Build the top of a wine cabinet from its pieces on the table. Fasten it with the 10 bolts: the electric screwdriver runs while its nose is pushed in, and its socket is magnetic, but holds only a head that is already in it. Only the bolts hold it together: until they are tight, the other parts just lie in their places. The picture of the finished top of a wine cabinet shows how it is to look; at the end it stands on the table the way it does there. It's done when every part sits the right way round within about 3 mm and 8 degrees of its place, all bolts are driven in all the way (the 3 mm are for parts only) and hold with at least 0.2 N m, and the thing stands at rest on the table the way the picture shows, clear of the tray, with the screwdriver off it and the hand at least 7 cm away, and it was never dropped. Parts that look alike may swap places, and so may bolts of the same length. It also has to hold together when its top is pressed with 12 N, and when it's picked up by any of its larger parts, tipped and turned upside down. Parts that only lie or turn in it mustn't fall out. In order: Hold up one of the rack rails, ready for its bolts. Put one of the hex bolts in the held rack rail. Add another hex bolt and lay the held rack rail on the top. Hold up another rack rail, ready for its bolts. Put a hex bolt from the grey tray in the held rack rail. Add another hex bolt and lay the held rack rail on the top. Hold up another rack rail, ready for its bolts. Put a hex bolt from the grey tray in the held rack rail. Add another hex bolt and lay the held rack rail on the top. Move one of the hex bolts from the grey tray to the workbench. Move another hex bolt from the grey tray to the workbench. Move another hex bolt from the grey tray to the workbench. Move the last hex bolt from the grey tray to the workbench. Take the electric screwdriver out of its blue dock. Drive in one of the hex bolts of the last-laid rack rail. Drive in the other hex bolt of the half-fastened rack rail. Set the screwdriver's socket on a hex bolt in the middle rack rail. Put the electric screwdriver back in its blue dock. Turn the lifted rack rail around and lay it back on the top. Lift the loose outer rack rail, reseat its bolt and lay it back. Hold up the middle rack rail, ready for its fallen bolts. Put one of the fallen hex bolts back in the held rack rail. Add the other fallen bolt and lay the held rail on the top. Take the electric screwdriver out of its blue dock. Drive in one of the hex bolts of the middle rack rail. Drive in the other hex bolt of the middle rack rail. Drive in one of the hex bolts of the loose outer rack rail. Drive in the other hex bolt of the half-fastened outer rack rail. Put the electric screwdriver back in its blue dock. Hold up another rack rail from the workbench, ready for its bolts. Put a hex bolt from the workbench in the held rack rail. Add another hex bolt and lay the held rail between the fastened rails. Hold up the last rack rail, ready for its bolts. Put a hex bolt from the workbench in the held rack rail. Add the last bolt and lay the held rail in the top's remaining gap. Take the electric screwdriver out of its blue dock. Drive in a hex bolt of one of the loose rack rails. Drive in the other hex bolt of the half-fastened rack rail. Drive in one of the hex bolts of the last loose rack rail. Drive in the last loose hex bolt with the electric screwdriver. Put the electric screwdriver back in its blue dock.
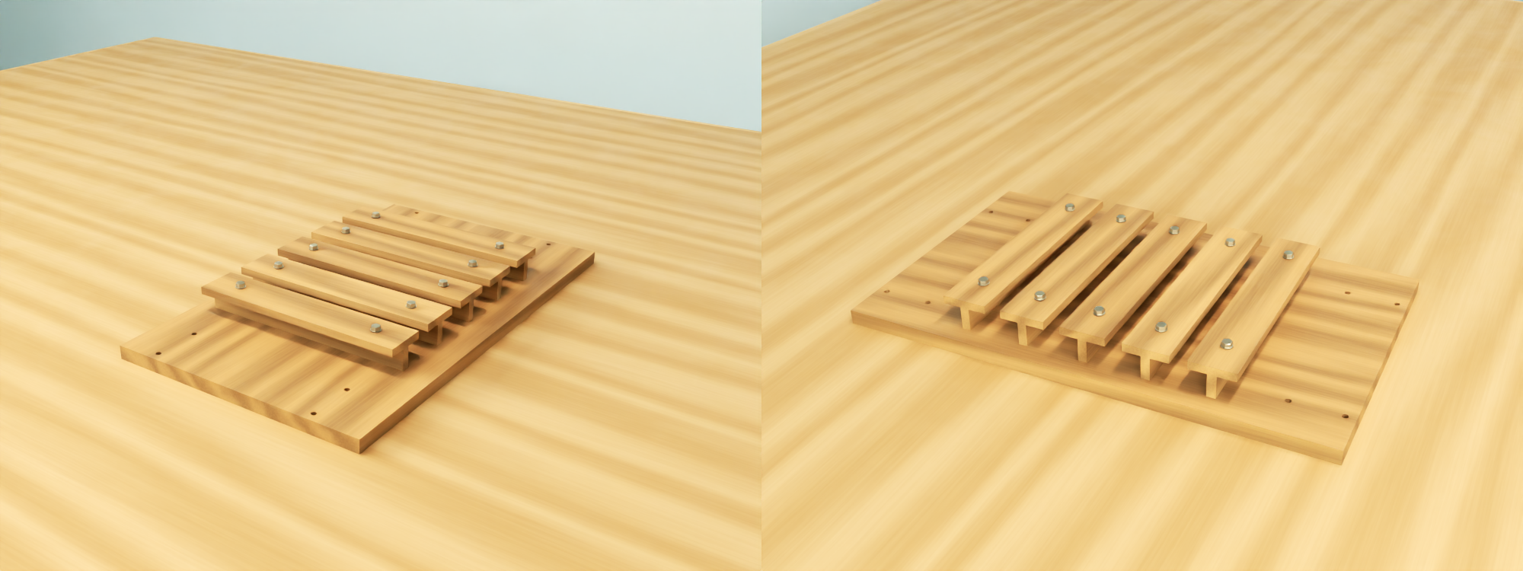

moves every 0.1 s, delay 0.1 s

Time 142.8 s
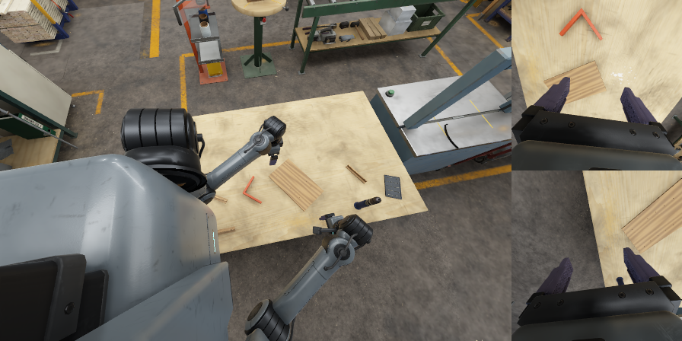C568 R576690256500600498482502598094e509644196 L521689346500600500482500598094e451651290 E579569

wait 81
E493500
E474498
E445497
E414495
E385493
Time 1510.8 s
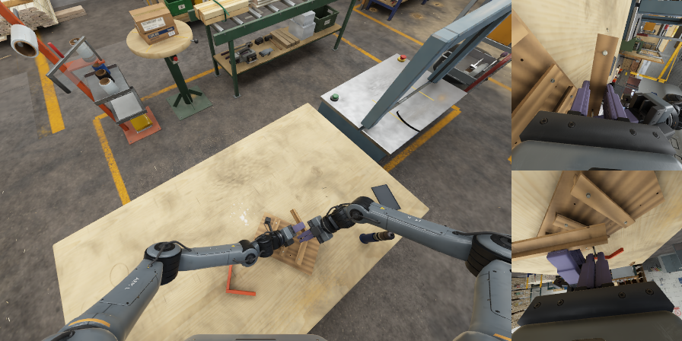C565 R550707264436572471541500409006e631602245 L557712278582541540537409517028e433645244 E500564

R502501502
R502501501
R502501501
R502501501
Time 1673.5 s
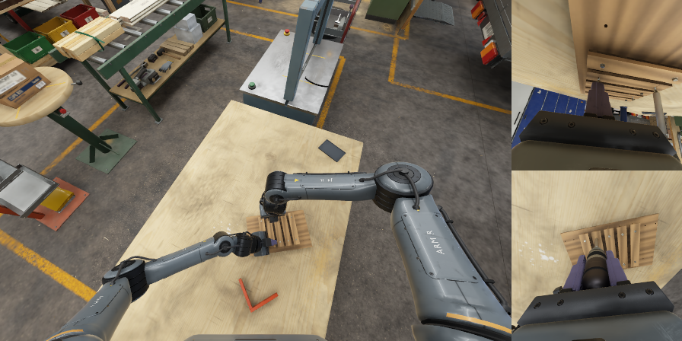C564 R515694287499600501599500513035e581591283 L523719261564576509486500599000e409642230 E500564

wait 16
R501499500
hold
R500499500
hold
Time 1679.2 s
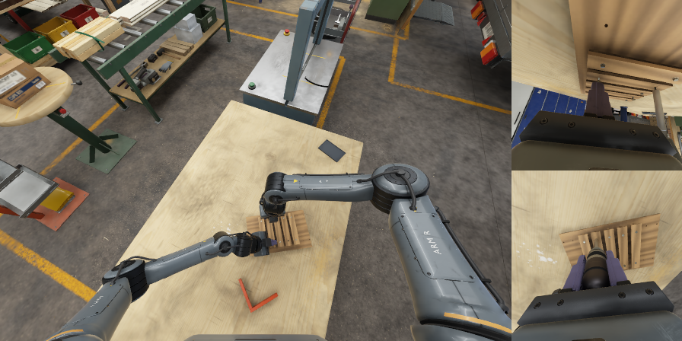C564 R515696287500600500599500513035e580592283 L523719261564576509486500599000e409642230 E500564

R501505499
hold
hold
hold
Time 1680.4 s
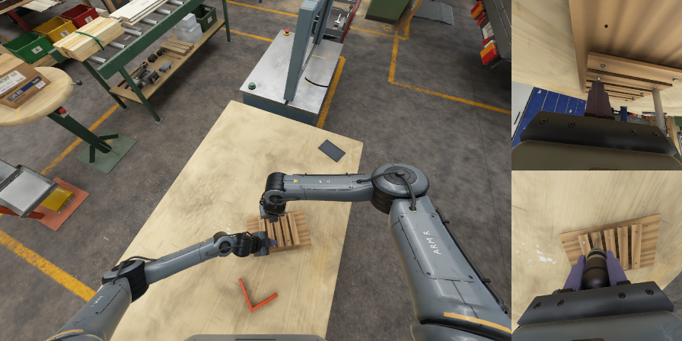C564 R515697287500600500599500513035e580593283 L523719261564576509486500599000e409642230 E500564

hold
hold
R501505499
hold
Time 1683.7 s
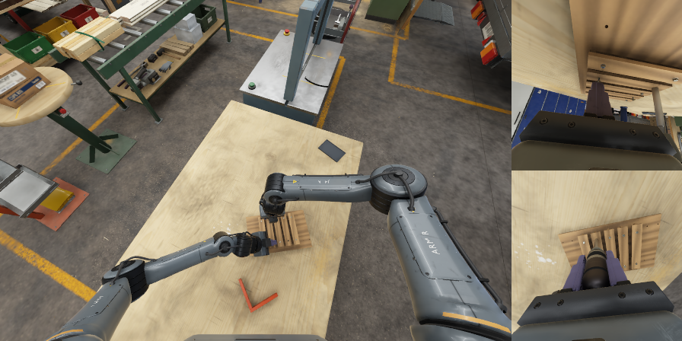C564 R515698287500600500599500513035e580593283 L523719261564576509486500599000e409642230 E500564

R500505499
R500504499
R501502499
R500498499
R500494499
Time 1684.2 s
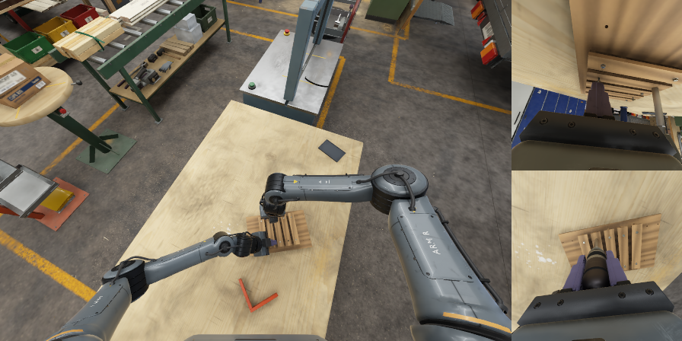C564 R515697287500600501599500513035e580593283 L523719261564576509486500599000e409642230 E500564

R502491499
R505486498
R514488495 L499504499
R522492491 L500501500
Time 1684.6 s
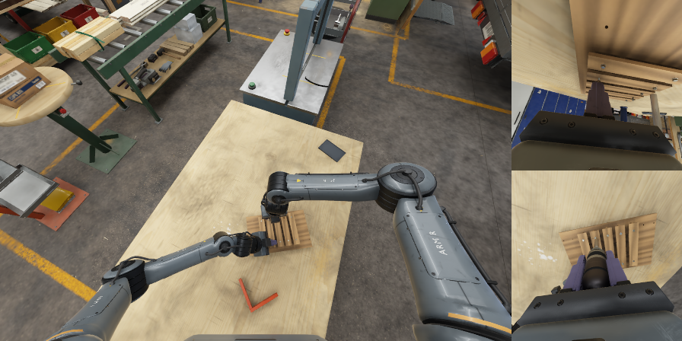C564 R518692286499600501599501513035e584590283 L523719261564576509486500599000e409642230 E500564

R525496486 L500496501
R522498483 L500491505
R514500481 L499490513
R507500480 L498493521
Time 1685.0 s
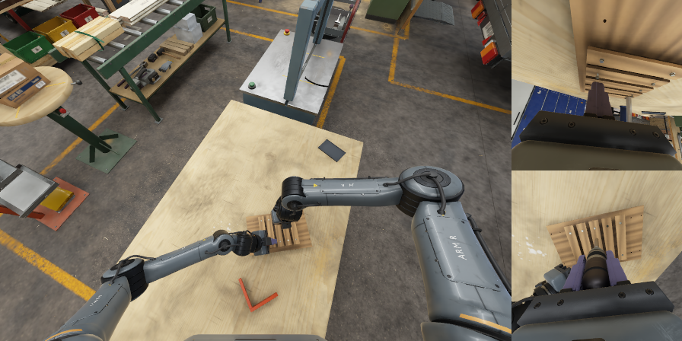C564 R528691279499600501599501513035e594590280 L523716264564577509486500599000e409641232 E500564

R503500479 L497498526
R502499479 L497504525
R499500479 L499508518
R495500480 L499510510
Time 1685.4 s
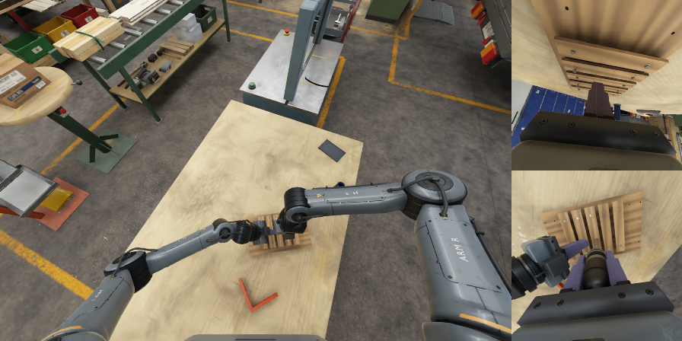C564 R528691270499600501599500513035e595592279 L522717274564577509486500599000e411640237 E500564

R487501481 L499509504
R482501483e480505506 L500507502
R481501486 L500505500
R485502489e480500507 L500505500
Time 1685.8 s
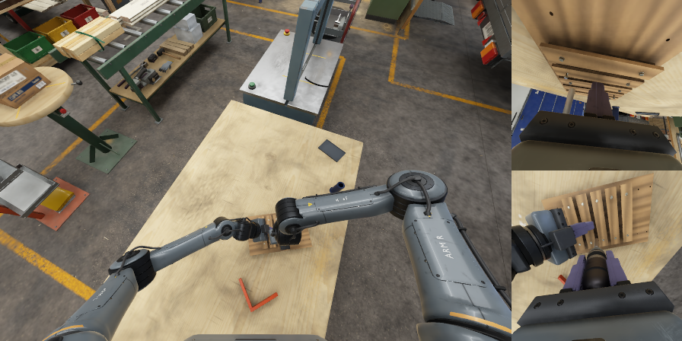C564 R522692262499600501599500513035e587594280 L522720275564577509486500599000e413640237 E500564

R491503493e485496507 L499505499
R496502497e491494505 L499504499
L499504499
R500500500 L499504499
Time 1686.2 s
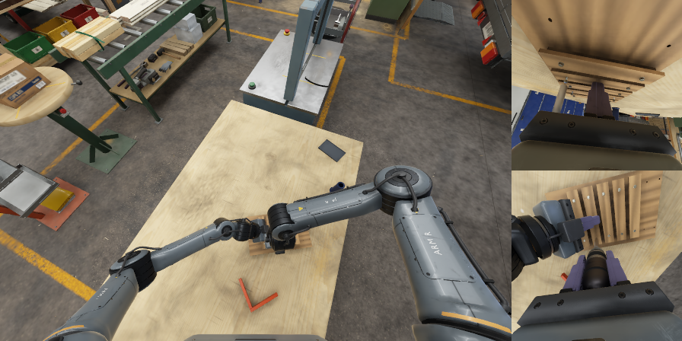C564 R519693260499600501599501513035e583593282 L522722274564577509487500599000e413641237 E500564

L498505498
L498506498
hold
hold
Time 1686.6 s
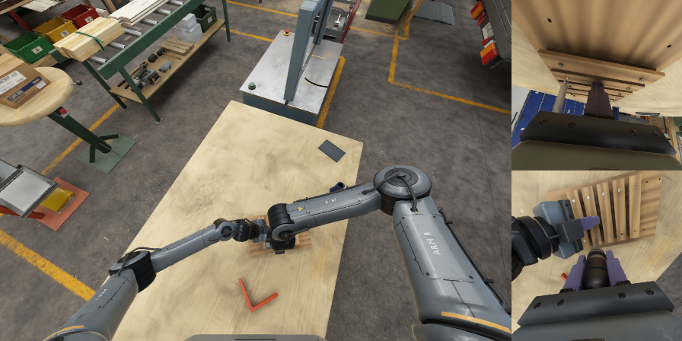C564 R519694260499600501599501513035e583593282 L522722274564576509486500599000e413641236 E500564

hold
hold
hold
hold
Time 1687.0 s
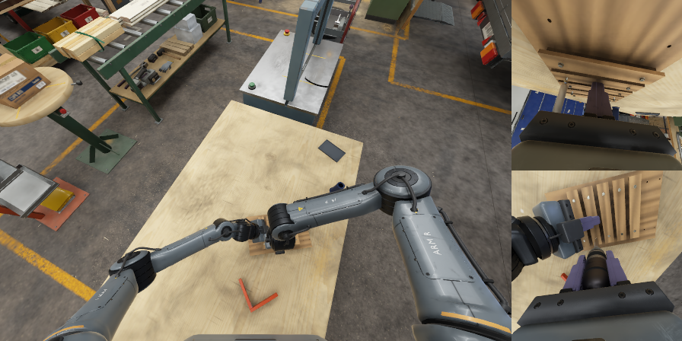C564 R519694260499600501599501513035e583593282 L522722274564576509486500599000e413641236 E500564

hold
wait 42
R499500500
R499501500
R499502500
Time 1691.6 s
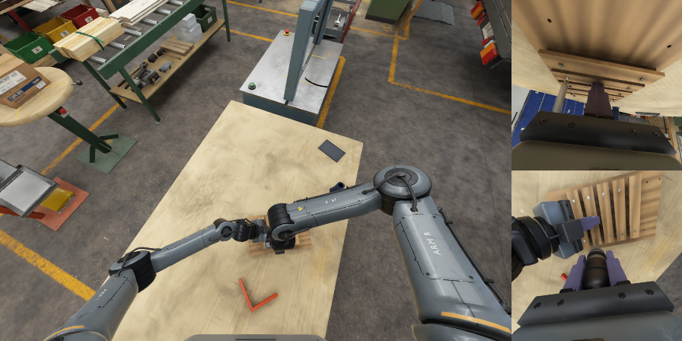C564 R519694260499600501599500513035e582593282 L522722274564576509486500599000e413641236 E500564

hold
hold
hold
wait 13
R500501500
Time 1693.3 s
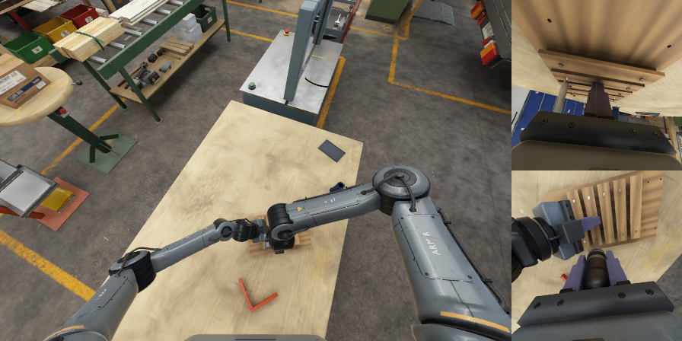C564 R519694260499600501599500513035e582594282 L522722274564576509486500599000e413641236 E500564

R500502500
hold
R499501499
R499501500
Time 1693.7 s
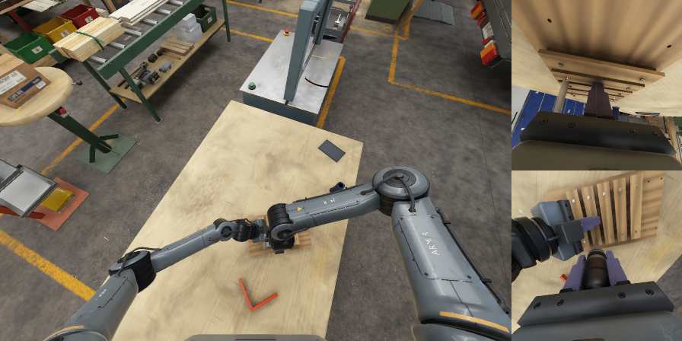C564 R519695260500600501599500513035e582594282 L522722274564576509486500599000e413641236 E500564

R500502500
hold
hold
R500503499
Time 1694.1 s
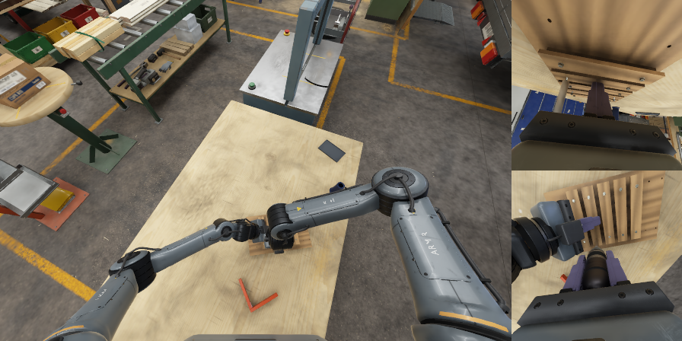C564 R519695260500600501599500513035e582594282 L522722274564576509486500599000e413641236 E500564

hold
hold
hold
hold
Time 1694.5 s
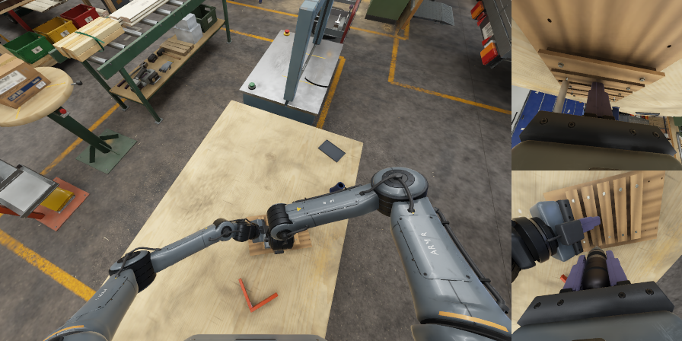C564 R519696260500600501599500513035e582595282 L522722274564576509486500599000e413641236 E500564

hold
hold
hold
hold
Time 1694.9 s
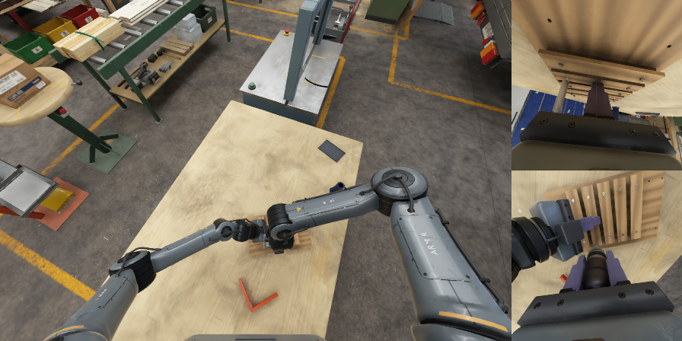C564 R519696260500600501599500513035e582595282 L522722274564576509486500599000e413641236 E500564

R500503500
R501504500
R501504499
hold
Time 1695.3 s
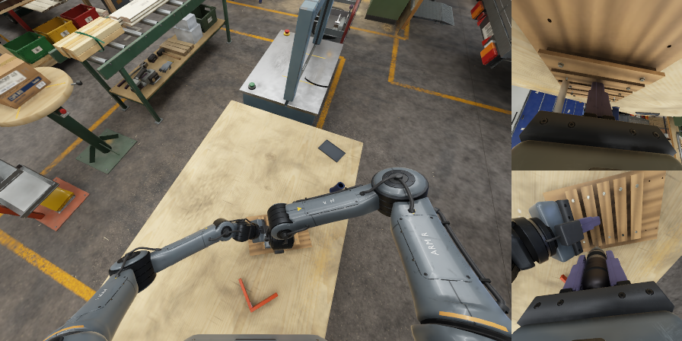C564 R519696260499600501599501513035e582595282 L522722274564576509486500599000e413641236 E500564

R500504499
hold
R500504499
hold
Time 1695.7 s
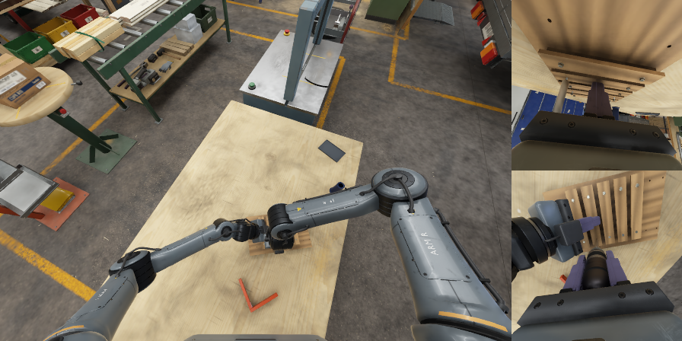C564 R519696260500600501599500513035e582595282 L522722274564576509486500599000e413641236 E500564

hold
hold
hold
hold
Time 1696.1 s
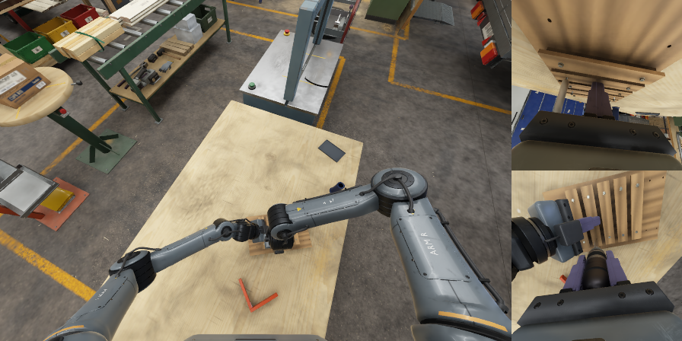C564 R519697260500600501599500513035e582595282 L522722274564576509486500599000e413641236 E500564

hold
R500504499
hold
R500504499
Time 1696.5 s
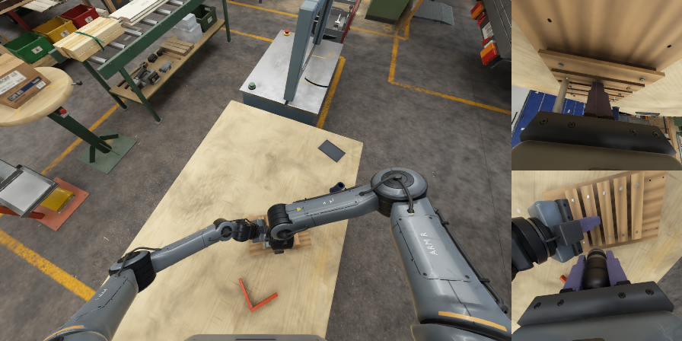C564 R519697260500600501599500513035e582595282 L522722274564576509486500599000e413641236 E500564

hold
R500504499
R500505499
hold
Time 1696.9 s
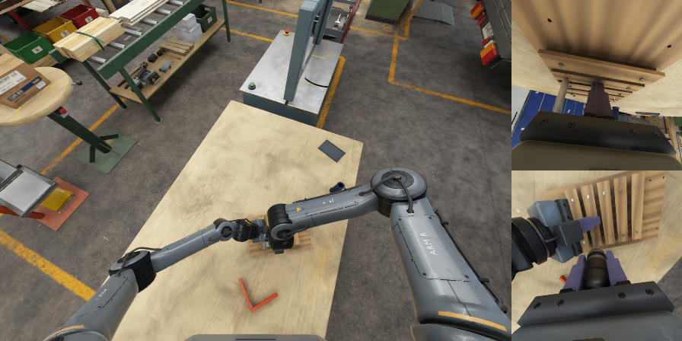C564 R519697260500600501599500513035e582595282 L522722274564576509486500599000e413641236 E500564

hold
hold
hold
R501505499
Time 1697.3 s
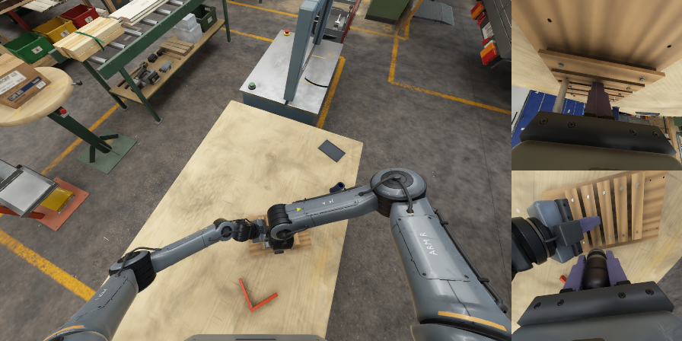C564 R519697260500600501599500513035e582595282 L522722274564576509486500599000e413641236 E500564

hold
hold
hold
hold
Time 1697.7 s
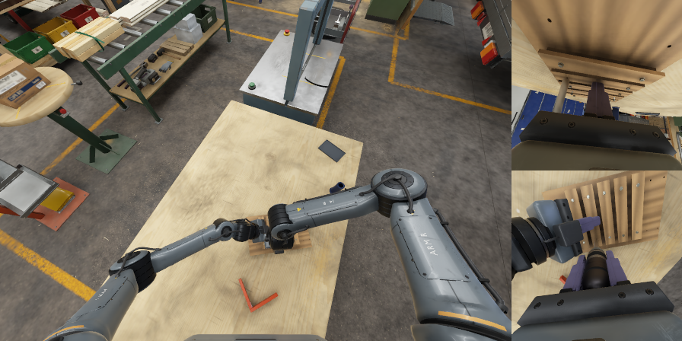C564 R519697260499600501599500513035e582596282 L522722274564576509486500599000e413641236 E500564

R500505499
hold
hold
hold
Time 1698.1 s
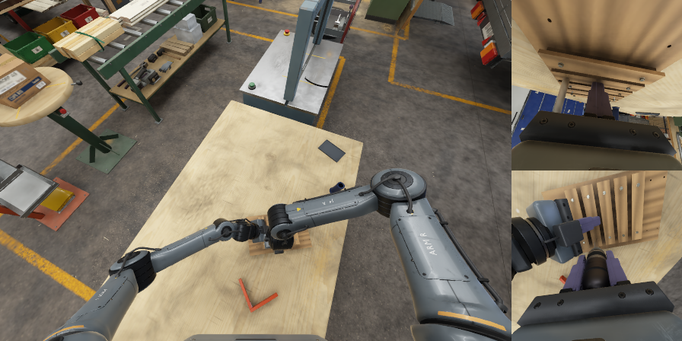C564 R519698260500600501599500513035e582596282 L522722274564576509487500599000e413641236 E500564

R500505499
hold
hold
R501505499
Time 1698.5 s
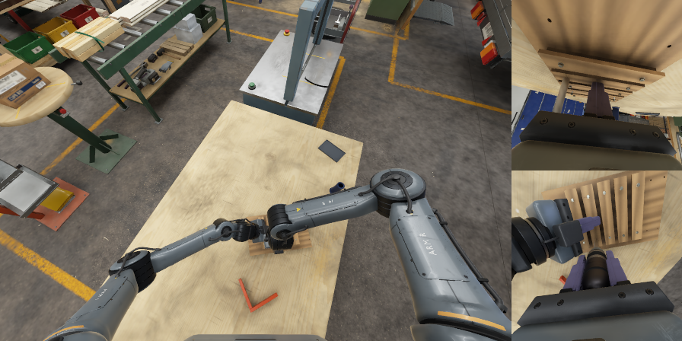C564 R519698260500600501599500513035e582596282 L522722274564576509487500599000e413641236 E500564

hold
R500505499
hold
R500505499
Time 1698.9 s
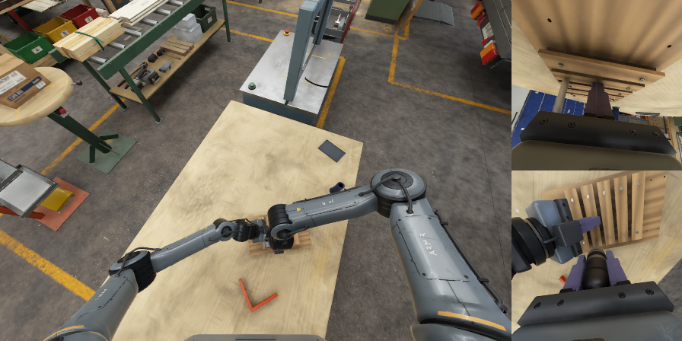C564 R519698260500600501599500513035e582596282 L522722274564576509487500599000e413641236 E500564

hold
R500506499
hold
R500505499
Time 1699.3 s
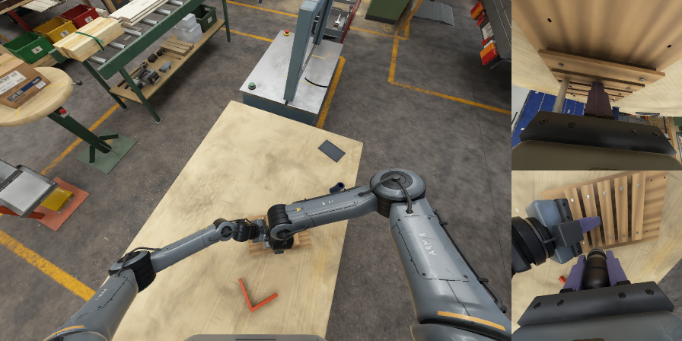C564 R519698260500600501599500513035e582596282 L522722274564576509487500599000e413641236 E500564

hold
hold
hold
hold
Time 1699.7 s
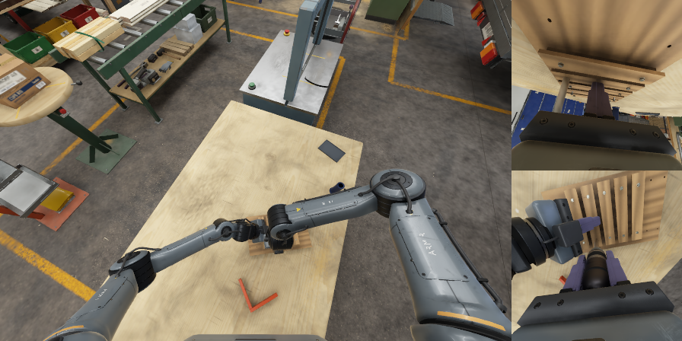C564 R519698260500600501599500513035e582596282 L522722274564576509487500599000e413641236 E500564

hold
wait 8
Re524552467
hold
R501503499e513516487
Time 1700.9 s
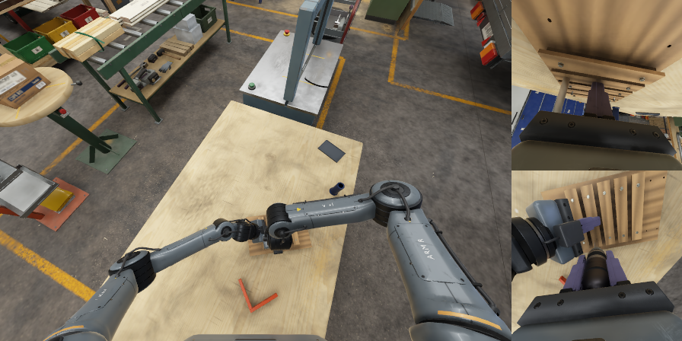C564 R519698260500600502599500513035e587608274 L521722274564576509486500599000e413641236 E500564

R501499500e503493503
R500496499e500490506
R501493499e499487507
R503488501e500481510
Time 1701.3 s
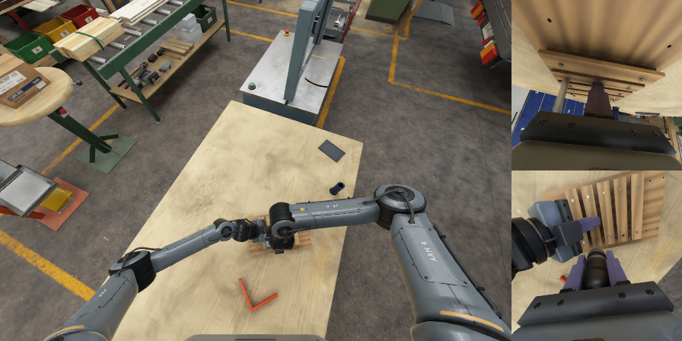C564 R519696260499600501599501513035e587604276 L522722274564576509486500599000e413641236 E500564

R510486507e505474511
R518491513e513471507 L498504498
R522495519 L499501499
R522498522 L500497500
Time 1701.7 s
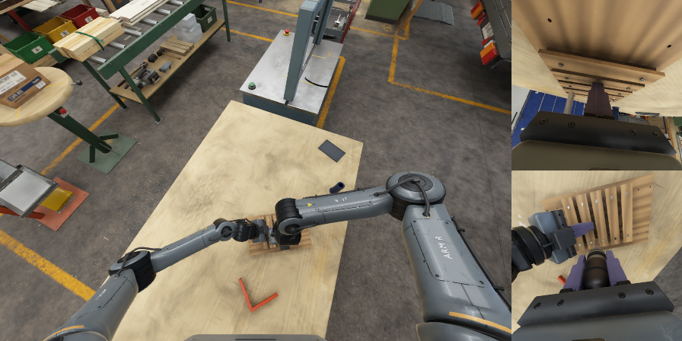C564 R526692266499600501599500513035e592593279 L522722274564576509486500599000e413641236 E500564

R520499523 L501493501
R516499524 L501490502
R513499525 L500492501
R512499524 L499495501
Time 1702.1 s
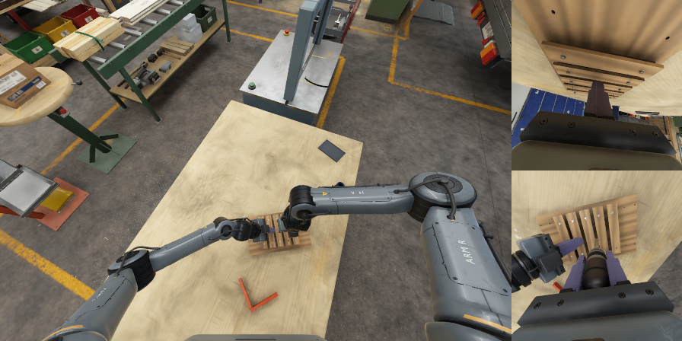C564 R533692276499600501599500513035e600590277 L522719275564577509486500599000e412640237 E500564

R510500524e506492500
R505500524
R500500522
R495502518 L500500500
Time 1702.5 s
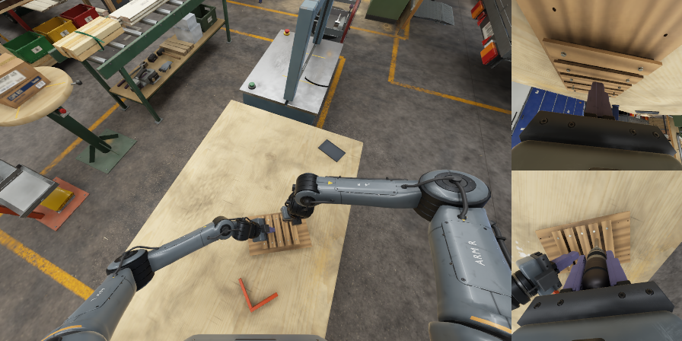C564 R536692287499600501599500513035e600587277 L522718275564577509486500599000e412640237 E500564

R495503512 L503500499
R497503505 L506500497
R500502501 L512499493
L520497489
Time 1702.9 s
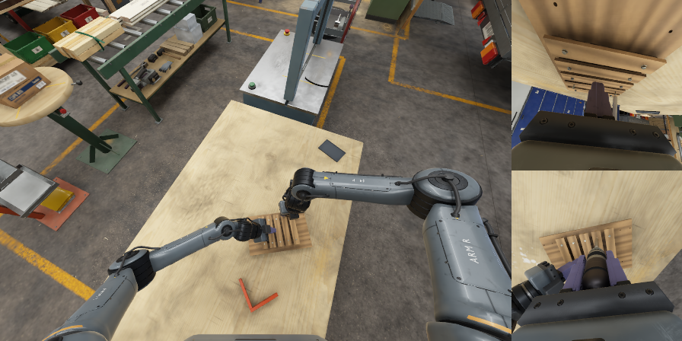C564 R535693290499600501599500513035e598588278 L524717273564577509486500599000e413641237 E500564

R501500500 L526496487
L528496486
L527496485
L526497486
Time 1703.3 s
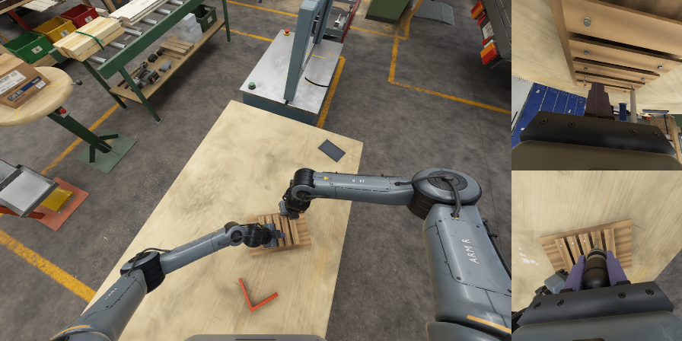C564 R535694290499600501599500513035e598588278 L536715267564577509486500599000e421644236 E500564

L521499489
L513503493
L506506497
L502506499
